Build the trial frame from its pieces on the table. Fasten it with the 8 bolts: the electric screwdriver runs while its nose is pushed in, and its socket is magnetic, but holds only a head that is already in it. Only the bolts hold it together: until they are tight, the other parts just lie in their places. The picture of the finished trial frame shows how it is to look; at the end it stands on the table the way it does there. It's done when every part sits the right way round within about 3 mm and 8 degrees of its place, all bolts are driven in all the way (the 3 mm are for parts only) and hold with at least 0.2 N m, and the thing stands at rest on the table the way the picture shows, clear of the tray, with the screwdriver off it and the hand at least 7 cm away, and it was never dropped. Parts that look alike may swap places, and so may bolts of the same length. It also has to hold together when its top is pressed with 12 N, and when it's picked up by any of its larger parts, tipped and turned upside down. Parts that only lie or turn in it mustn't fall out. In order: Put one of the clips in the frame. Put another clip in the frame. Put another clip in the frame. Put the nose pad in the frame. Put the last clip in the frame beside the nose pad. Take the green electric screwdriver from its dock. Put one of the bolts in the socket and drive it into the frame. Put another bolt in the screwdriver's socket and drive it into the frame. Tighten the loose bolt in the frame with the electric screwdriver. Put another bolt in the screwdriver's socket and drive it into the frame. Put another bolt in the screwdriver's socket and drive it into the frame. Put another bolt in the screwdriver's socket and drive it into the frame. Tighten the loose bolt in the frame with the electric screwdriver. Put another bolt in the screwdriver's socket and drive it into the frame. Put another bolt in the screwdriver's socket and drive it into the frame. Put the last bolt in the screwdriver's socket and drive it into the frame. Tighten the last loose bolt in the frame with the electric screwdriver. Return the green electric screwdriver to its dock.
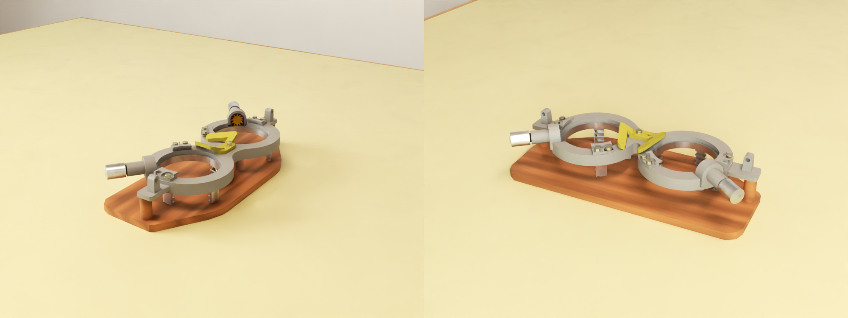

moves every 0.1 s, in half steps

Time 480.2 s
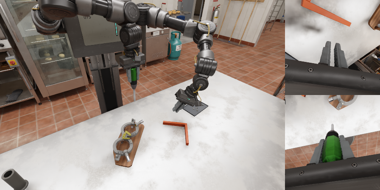C536 R487596415500600500416500447033e436505389 L546646414453588501412453492010e583553467

L594504557547458482500
L594506554545456479500
L596508553543456477500
L588508546540460477500e487488469
L576510541533466478500
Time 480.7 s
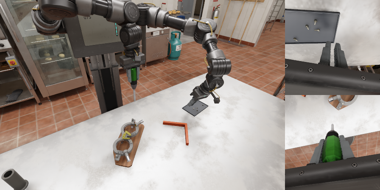C536 R487596415500600500416500446033e436505389 L571648428465591521420482443010e582550463

L560510531525474480500
L543512524518480485500
L523514515511490491500
L509512508
hold
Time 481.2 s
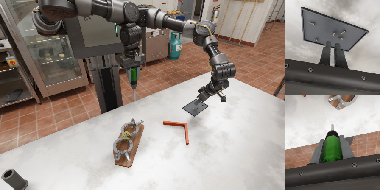C536 R487596415500600500416500446033e435505389 L581651434471591529429500430010e579552459

hold
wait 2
L500500500
L500500500500498500500
hold
hold
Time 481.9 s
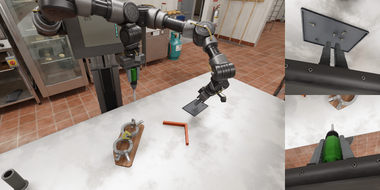C536 R487596415500600500416500446033e435505389 L581651434471591529429500430010e579552459

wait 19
L498502501
L498506501
L498512501
L498520501
L500524503
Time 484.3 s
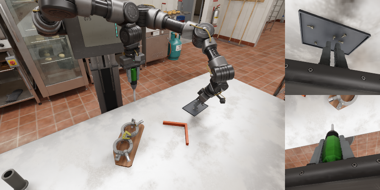C536 R487596415500600500416500446033e435505389 L581654434471591529429500430010e578554459

L500522503
L500514500
L500508500
L498504501
hold
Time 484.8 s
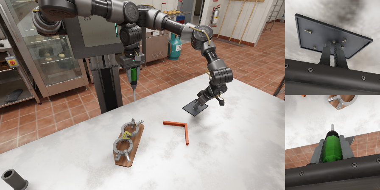C536 R487596415500600500416500446033e435505389 L581657434471591529429500430010e577557458

hold
L501502502500500500490
hold
hold
hold
hold
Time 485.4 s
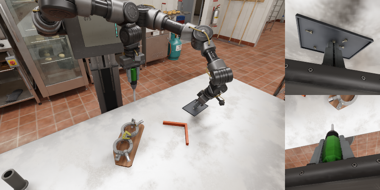C536 R487596415500600500416500446033e435505389 L581657435471591529429500430001e577557458

hold
hold
hold
hold
hold
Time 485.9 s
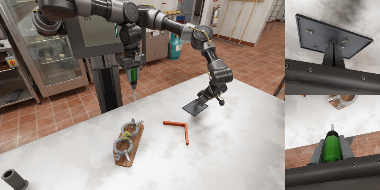C536 R487596415500600500416500446033e435505389 L581657435471591529429500430002e577557458

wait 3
L500498500
L499494498
L493488498497504503500
L482482497493508504500
L464478494485514510500
